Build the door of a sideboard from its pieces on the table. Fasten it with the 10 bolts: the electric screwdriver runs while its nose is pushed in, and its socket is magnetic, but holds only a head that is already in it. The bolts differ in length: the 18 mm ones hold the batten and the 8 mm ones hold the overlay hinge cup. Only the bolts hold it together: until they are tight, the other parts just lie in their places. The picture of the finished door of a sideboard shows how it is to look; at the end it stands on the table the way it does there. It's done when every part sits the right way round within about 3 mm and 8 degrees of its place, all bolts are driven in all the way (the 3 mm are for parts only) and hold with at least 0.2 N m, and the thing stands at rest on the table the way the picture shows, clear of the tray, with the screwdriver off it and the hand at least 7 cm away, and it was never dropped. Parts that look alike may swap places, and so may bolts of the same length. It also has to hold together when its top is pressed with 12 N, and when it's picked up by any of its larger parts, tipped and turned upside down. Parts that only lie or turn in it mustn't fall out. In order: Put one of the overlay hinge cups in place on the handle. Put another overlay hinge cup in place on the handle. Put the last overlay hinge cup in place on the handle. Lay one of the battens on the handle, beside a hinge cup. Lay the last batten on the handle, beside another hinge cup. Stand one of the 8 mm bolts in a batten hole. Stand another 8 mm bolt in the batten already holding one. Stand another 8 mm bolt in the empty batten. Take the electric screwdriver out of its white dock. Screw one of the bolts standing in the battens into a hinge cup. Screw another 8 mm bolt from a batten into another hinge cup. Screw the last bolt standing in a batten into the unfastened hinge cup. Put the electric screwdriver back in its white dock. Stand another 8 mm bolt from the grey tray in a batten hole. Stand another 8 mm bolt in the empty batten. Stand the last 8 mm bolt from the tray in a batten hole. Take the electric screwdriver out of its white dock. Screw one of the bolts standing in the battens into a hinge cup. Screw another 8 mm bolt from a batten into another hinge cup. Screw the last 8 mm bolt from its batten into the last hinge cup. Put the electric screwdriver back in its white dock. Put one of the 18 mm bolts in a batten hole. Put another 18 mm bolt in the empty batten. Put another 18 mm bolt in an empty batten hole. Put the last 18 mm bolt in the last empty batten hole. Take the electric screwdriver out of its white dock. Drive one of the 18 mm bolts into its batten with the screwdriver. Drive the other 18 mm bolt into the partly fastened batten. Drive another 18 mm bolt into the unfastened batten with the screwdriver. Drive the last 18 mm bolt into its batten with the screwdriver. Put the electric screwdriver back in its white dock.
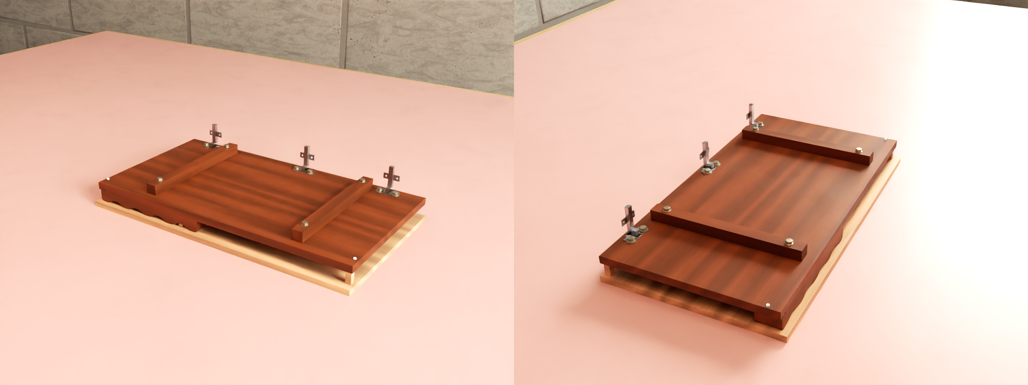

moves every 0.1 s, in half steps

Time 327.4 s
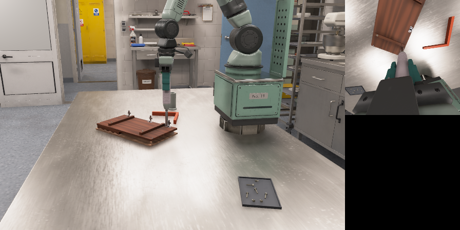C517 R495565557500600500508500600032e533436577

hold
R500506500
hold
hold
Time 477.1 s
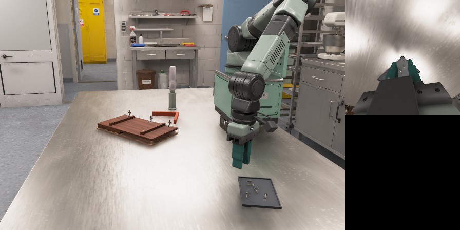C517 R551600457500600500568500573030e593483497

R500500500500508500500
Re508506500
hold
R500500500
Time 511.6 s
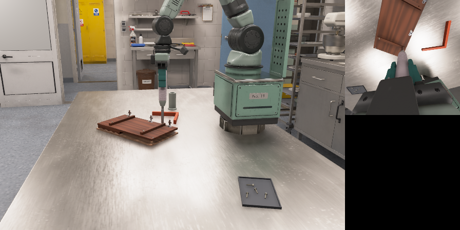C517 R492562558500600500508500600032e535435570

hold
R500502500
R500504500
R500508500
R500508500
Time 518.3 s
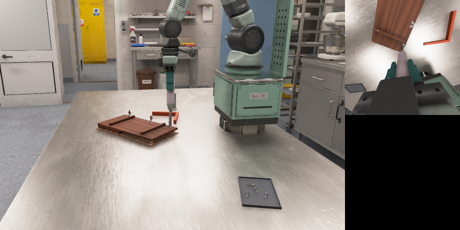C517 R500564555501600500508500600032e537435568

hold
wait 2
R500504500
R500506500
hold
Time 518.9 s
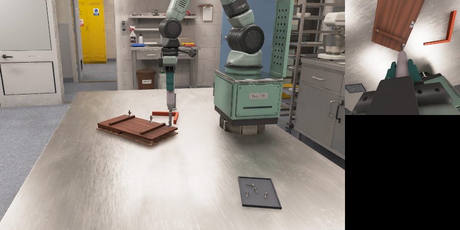C517 R500564555501600500508500600032e537435568

hold
R500504498
hold
R502504498
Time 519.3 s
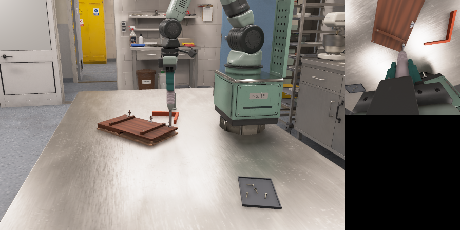C517 R500565554502600500508499600032e537435568

R502506500
R502504502
hold
R500504502
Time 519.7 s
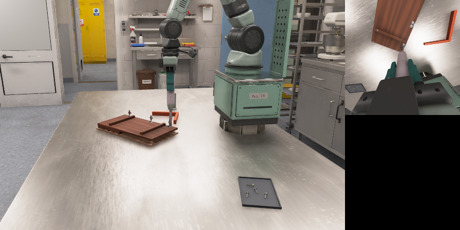C517 R500565555501600500508500600031e537435568

R500506502
R498506502
hold
R498504500
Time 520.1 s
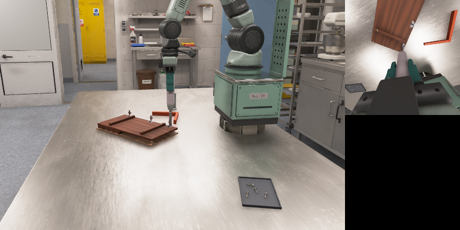C517 R500565555502600500508500600032e536435568

hold
R500504500
R502506500
hold
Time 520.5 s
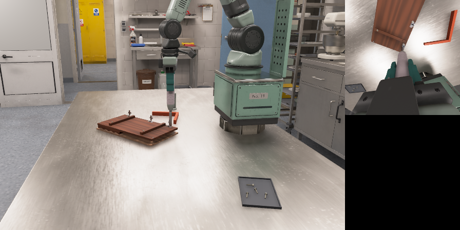C517 R500565555501600500508500600032e536435568

hold
hold
hold
hold
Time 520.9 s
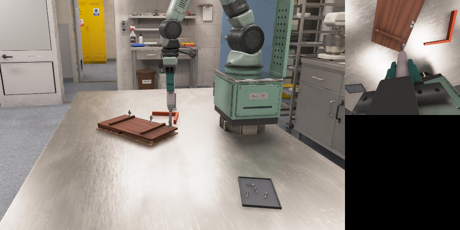C517 R500565555501600500508500600032e536435568

hold
hold
R500506500
hold
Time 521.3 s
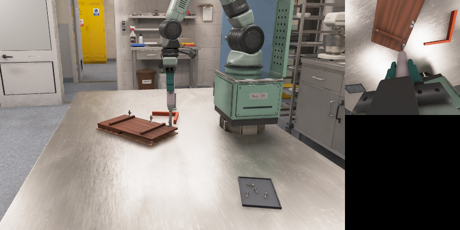C517 R500565555501600500508500600032e536435568

hold
hold
hold
hold
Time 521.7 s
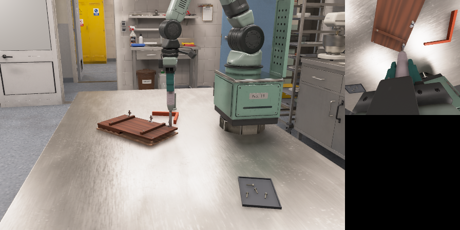C517 R500565555502600500508500600032e536435568

hold
R500506502
hold
hold
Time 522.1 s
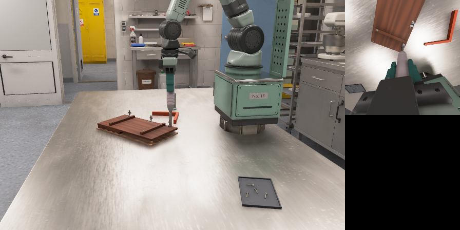C517 R500566555502600500508500600032e536435568

hold
hold
hold
hold
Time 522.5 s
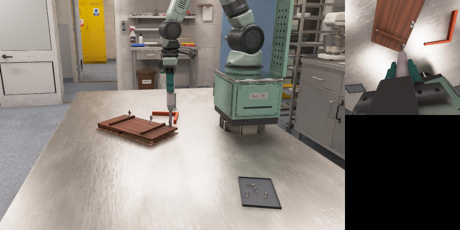C517 R500566555502600500508500600032e536435568

hold
hold
R500506500
hold
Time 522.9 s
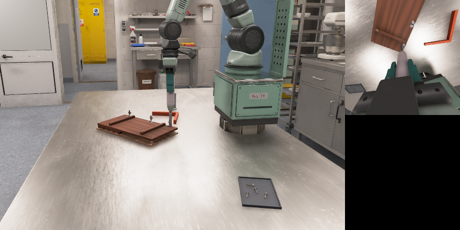C517 R500566555502600500508500600032e536435568

hold
hold
hold
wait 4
Re501502486
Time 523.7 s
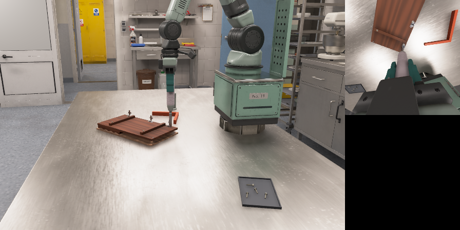C517 R500566555502600500508500600032e536435568

R502502500
R502498500
hold
hold
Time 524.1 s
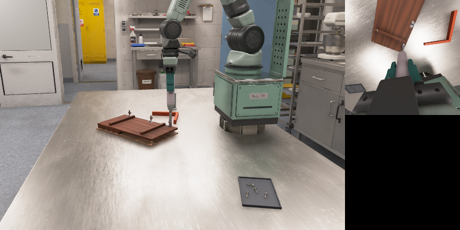C517 R500565555501600500508500600032e537435566

R500506502
R500508502
hold
hold
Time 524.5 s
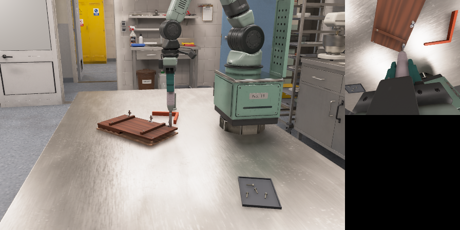C517 R500566555501600500507500600032e536435566

R500504500
hold
hold
R502504502
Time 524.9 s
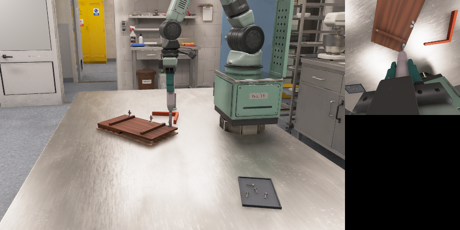C517 R500566555502600500508500600032e536435566

hold
R500504502
R500506502500502500500
hold
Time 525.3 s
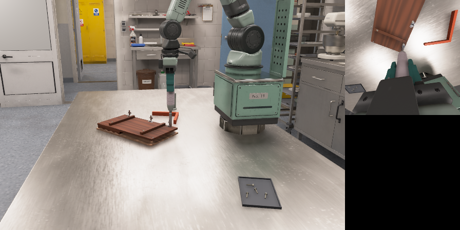C517 R500566555501600500508500600032e536435566

R500504500
hold
R500504500
hold
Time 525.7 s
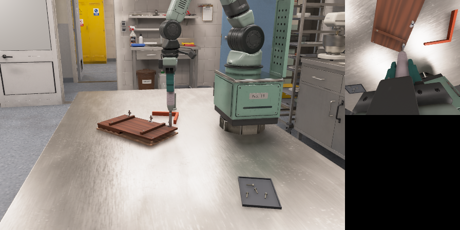C517 R500566555501600500508500600032e536435566

hold
hold
R502502502
R502500500
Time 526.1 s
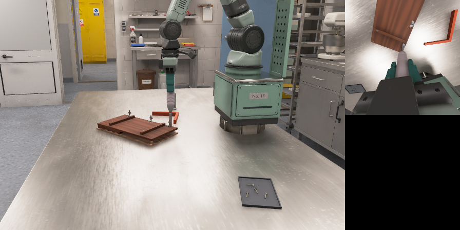C517 R500566555501600500508500600032e537435566

R498500496504500498500
R492500490508500494500
R485502481514500489500
R481504475521500487500
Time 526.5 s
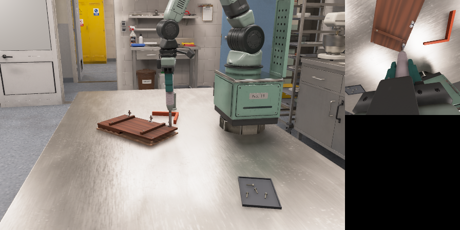C517 R498565553505600506508494599032e535437562

R479506471523500485500
R477508471523500485500
R477508471521500485500
R477510471521500485500
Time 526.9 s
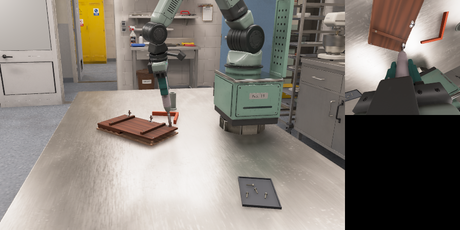C517 R494566547517596522506477597032e529444551

R481510473519500487500
R483510477514500489500
R489504486508500494500
hold
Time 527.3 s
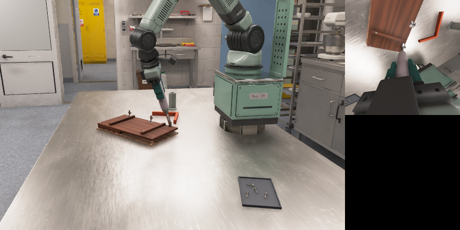C517 R490568542526591532504465594032e524452544

R498494498500500500500
R498492498
hold
R500496500
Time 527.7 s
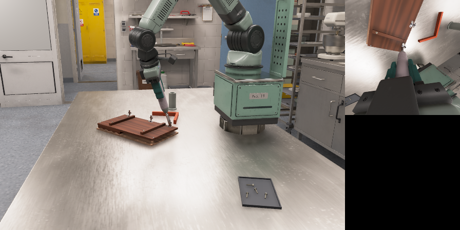C517 R490567542526591532504466594032e524451544

hold
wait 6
R500494500
R502488502498500502500
R508480510492500506500
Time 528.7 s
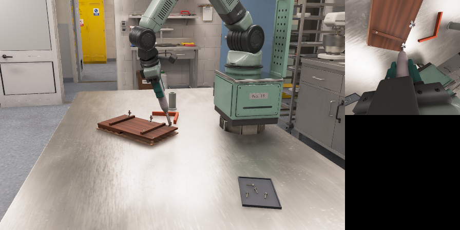C517 R490566542525591532504466594032e525450545

R513474519486500509500
R513460519488500510500
R506444510494500506500
R502426504498500502500
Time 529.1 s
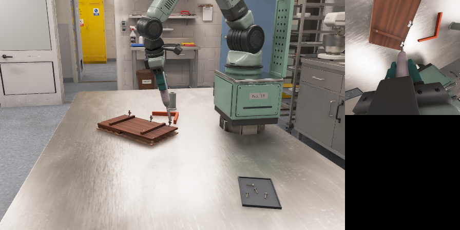C517 R493559545519595524506474596032e532442552

R500412504498500502500
R502406510496500504500
R503404514492500506500
R507412522488502510500
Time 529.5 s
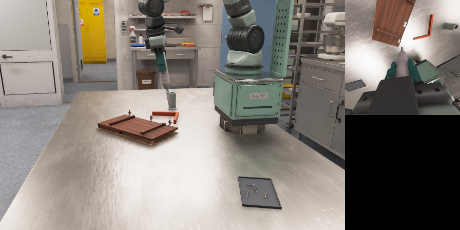C517 R493540547517596521507478597032e543434560

R509422530481502513500
R511464536479500517500
R511522536479500517500
R509566530483500513500
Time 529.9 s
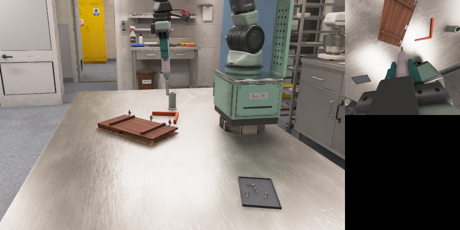C517 R495533554506600507509492599032e555428570

R507586522488500510500
R506588510492498504500
R502582504
R500572504498500502500
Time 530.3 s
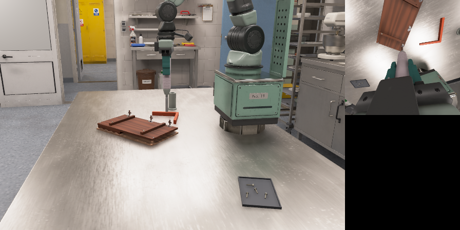C517 R496551557502600500508499600032e547431569

R500558502
R502542502
R500528500
R500514500
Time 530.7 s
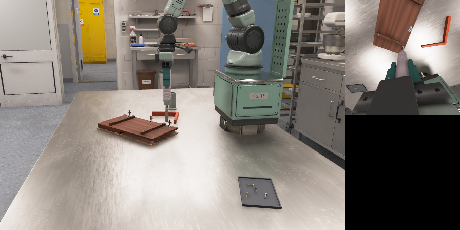C517 R496561557501600500509500600032e539434566

hold
hold
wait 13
R500500502
R502502504
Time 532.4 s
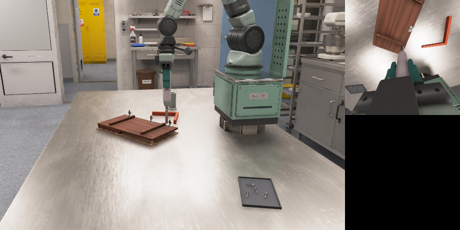C517 R496562557501600500509500600032e538434566

R504504504
R504504504
R502504502
hold
